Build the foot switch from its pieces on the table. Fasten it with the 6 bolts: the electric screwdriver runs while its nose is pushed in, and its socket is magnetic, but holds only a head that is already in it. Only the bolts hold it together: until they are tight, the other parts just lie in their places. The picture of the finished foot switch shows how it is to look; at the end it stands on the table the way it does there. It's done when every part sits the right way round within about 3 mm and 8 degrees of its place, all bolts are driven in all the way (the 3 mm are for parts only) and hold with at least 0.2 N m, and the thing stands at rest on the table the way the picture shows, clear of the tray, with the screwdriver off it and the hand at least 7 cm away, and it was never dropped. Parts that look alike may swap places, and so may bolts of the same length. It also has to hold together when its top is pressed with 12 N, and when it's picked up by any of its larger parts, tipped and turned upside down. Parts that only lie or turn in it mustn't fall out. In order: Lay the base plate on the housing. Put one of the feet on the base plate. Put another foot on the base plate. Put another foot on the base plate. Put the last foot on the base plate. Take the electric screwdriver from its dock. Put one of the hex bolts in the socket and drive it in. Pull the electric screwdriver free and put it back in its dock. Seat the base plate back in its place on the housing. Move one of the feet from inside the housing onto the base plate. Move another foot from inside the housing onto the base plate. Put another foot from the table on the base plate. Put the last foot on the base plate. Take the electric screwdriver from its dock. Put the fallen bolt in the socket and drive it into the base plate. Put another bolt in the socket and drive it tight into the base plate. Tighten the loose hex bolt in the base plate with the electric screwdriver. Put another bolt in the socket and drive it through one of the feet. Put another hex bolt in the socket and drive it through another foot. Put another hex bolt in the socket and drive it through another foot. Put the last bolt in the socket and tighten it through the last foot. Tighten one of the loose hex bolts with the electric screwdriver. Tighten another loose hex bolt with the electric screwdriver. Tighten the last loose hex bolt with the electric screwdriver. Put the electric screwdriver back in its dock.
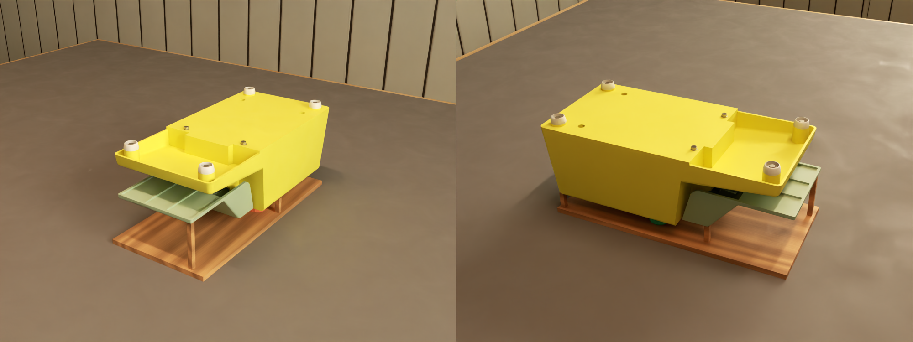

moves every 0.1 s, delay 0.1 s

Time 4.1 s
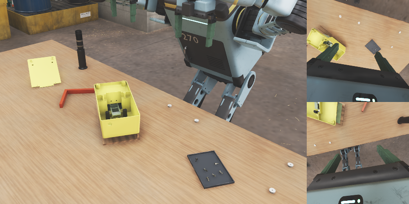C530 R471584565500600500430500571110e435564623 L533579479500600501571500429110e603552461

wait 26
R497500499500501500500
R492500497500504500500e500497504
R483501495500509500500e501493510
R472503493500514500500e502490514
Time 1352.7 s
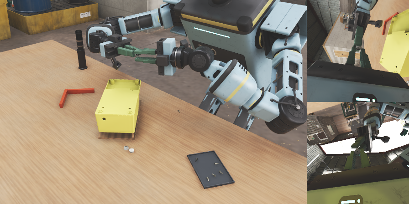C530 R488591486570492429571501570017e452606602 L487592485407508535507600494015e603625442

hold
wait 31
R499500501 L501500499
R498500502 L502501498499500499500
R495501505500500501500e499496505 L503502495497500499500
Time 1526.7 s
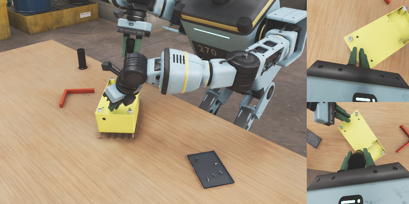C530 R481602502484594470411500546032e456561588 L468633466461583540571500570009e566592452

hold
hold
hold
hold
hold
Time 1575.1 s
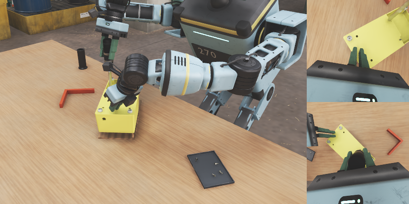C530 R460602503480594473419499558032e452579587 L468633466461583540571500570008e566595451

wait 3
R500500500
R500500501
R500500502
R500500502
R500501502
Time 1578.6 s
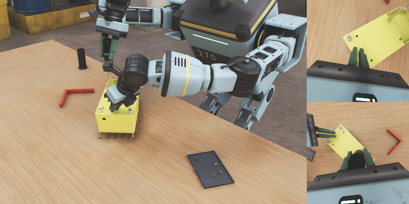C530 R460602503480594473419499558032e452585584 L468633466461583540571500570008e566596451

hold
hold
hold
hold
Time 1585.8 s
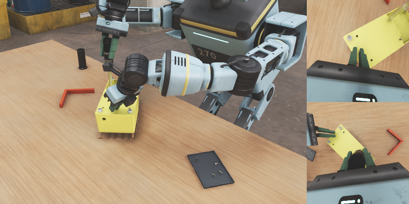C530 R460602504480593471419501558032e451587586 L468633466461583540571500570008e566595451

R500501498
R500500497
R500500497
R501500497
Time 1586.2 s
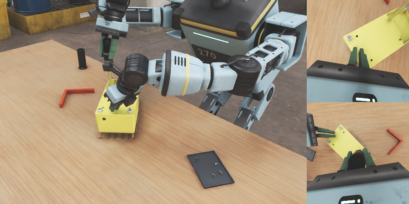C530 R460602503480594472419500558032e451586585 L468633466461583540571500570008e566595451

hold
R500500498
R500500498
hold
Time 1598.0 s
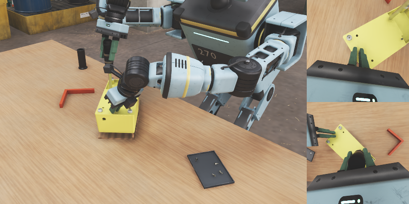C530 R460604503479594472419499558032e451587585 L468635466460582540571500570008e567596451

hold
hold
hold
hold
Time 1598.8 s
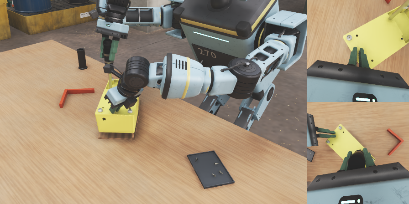C530 R460604503479594472419499558032e451587585 L468635466460582540571500570008e567598451

hold
hold
R499505499
R499506499
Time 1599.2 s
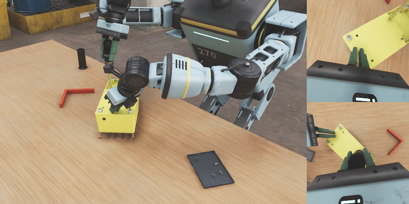C530 R460604503479594472419499558032e451587585 L468635466460582540571500570008e567598451

hold
hold
hold
hold
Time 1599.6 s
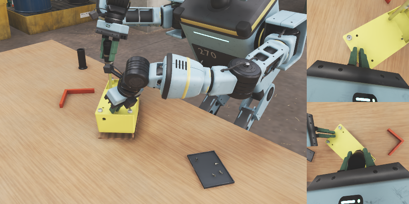C530 R460604503479594472419500558032e451587585 L468635466460582540571500570008e567598451

L500509500
R500506499
L500508500
hold
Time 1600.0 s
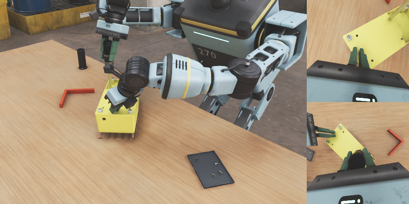C530 R460604503479594472418499557032e451587585 L468635466460582540571501570008e567598451

hold
hold
hold
hold
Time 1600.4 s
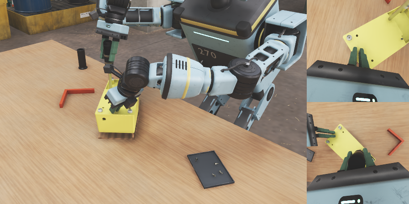C530 R460604503479594472419499558032e451587585 L468635466460582540571500570008e567598451

hold
R500505499e500507498 Le498507502
R500501499
R500498499e500496500
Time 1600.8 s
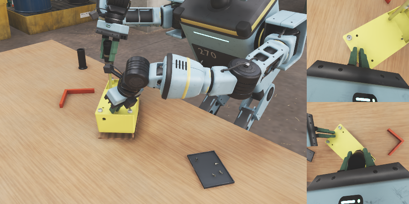C530 R460604503479594472419499558032e451588585 L468635466460582540571500570008e567599451

R499496499e500490502
R499493499
R500488499e501486501
R501487499
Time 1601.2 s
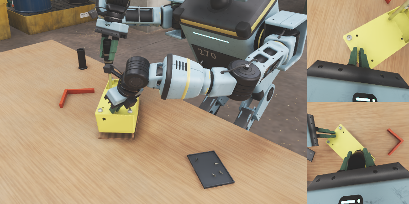C530 R460603503480594472419500558032e451585585 L468635466460582540571500570008e567600451

R499492500
hold
hold
hold
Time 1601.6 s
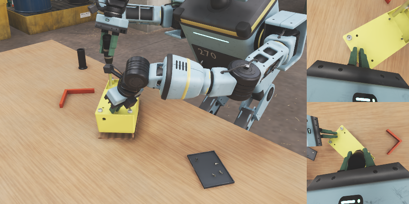C530 R460599503480594472419500558032e452582585 L468635466460582540571500570008e567600451

hold
hold
hold
hold
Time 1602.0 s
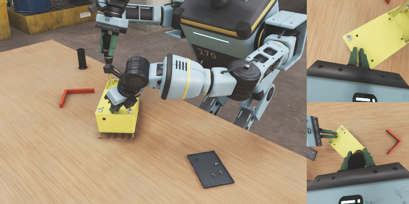C530 R460599503480594472419500558032e452582585 L468635466460582540571500570008e567600451

hold
hold
hold
hold
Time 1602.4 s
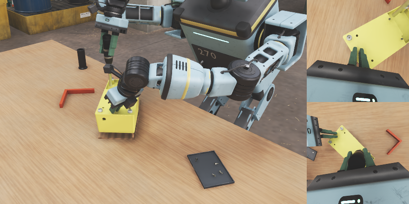C530 R460599503480594472419500558032e452582585 L468635466460582540571500570008e567600451

hold
hold
hold
hold
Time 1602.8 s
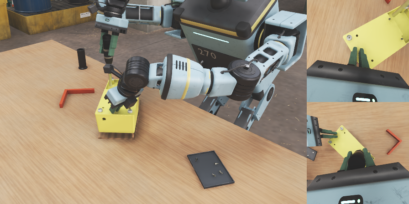C530 R460599503480594472419500558032e452582585 L468635466460582540571500570008e567600451

hold
hold
hold
hold
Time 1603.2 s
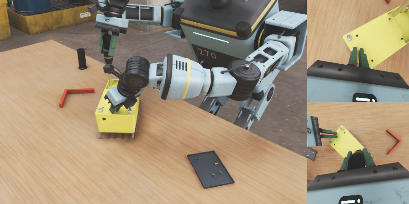C530 R460599503480594472419500558032e452582585 L468635466460582540571500570008e567600451

hold
hold
hold
hold
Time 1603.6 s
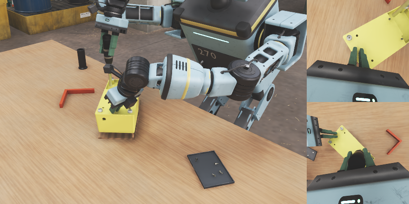C530 R460599503480594472419500558032e452582585 L468635466460582540571500570008e567600451

hold
hold
hold
hold
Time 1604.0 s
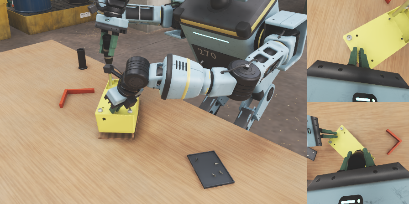C530 R460599503480594472419500558032e452582585 L468635466460582540571500570008e567600451

hold
R503499499e500495501
R508499499500499500500
R518497499500496500500e501489501
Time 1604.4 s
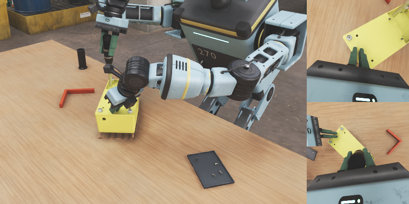C530 R460599503480594472419500558032e452581585 L468635466460582540571500570008e567600451

R528496498500494500500 Le499502501
R535496498500493500500e503491494
R536498499500492500500
R529494499499494500500
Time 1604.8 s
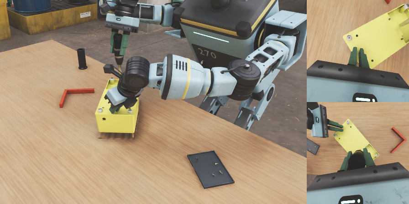C530 R472599503482594471414500552032e453578583 L468635466460582540571500570008e567600451

R520498499500496499500e503493495
R510499499
R504499499500499500500
R500500500
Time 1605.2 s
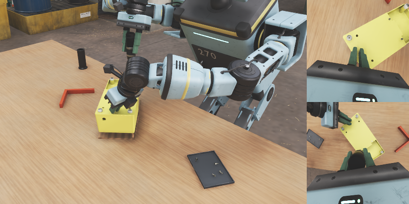C530 R481597502484594469411500546032e454575581 L468635466460582540571500570008e566600451

R499500500
hold
hold
hold
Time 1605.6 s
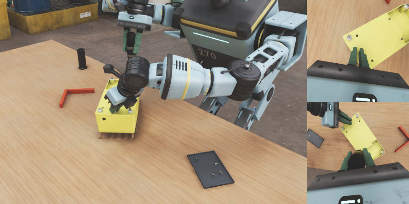C530 R481597502484594469411500546032e454575581 L468635466460582540571500570008e567600451

hold
hold
hold
hold
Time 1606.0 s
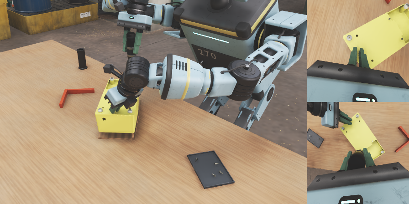C530 R481597502484594469411500546032e454575581 L468635466460582540571500570008e567600451

hold
hold
hold
hold
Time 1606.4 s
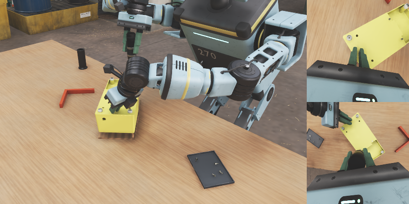C530 R481597502484594469411500546032e454575581 L468635466460582540571500570008e567600451

hold
hold
hold
hold
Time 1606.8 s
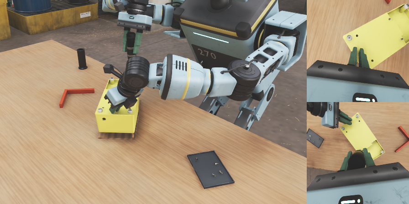C530 R481597502484594469411500546032e454575581 L468635466460582540571500570008e567600451

hold
hold
hold
hold
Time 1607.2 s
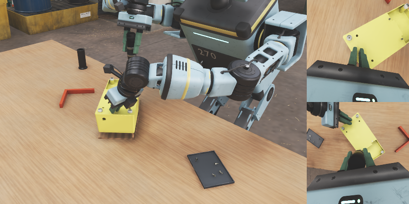C530 R481597502484594469411500546032e454575581 L468635466460582540571500570008e567600451

hold
hold
hold
hold
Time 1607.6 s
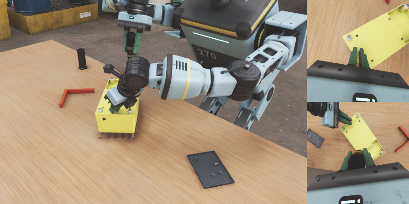C530 R481597502484594469411500546032e454575581 L468635466460582540571500570008e567600451

hold
hold
hold
hold
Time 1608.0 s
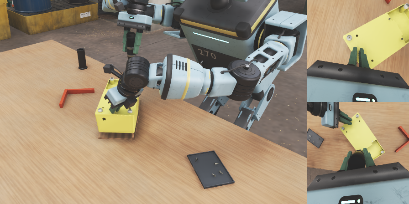C530 R481597502484594469411500546032e454575581 L468635466460582540571500570008e567600451

hold
hold
hold
hold
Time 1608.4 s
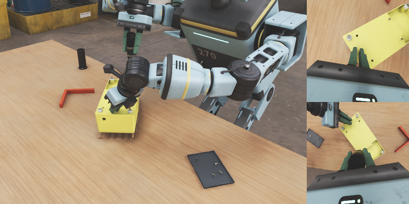C530 R481597502484594469411500546032e454575581 L468635466460582540571500570008e567600451

R499502499
R499506499
R498510500
R498511501
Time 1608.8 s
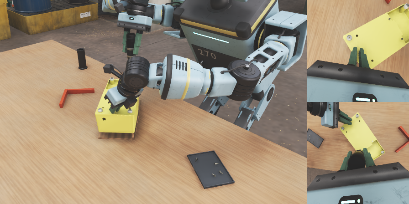C530 R481598502484594469411500546032e454576581 L468635466460582540571500570008e567600451

R498509500
R499506499
R499504499
hold
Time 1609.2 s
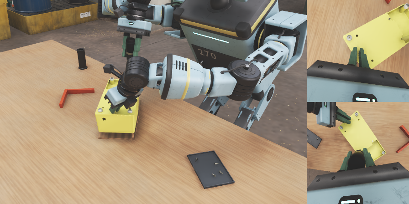C530 R481602502484594469411500546032e453578582 L468635466460582540571500570008e567600451

hold
hold
hold
hold
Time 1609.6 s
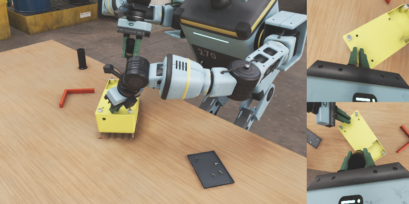C530 R481603502484594469411500546032e453578582 L468635466460582540571500570008e567600451

hold
hold
R500502500
R499504500
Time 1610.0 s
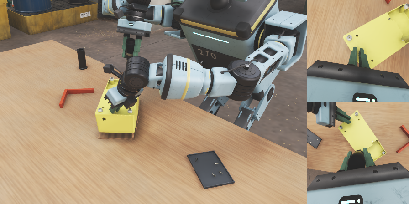C530 R481603502484594469411500546032e453578582 L468635466460582540571500570008e567600451

R499506500
R499507500
hold
R499506499
